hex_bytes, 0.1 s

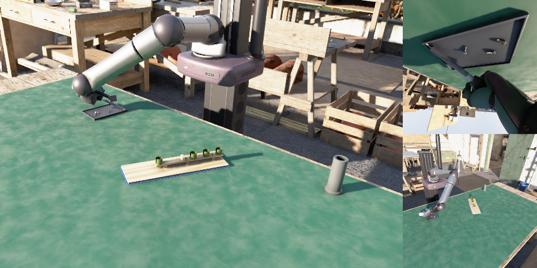R -384 534 1453, 10 -11 99, -37 92 14, 0, tips 35 65 101, 20 38 68, 5 37 68, -9 32 63, -22 31 61. Base. Camera 604, 2 44 90, 100 -5 0

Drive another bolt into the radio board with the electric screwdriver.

7FB7C87FC8DB8047EFFFF8008008007FE7F47F3800800800800800800800800800800800800
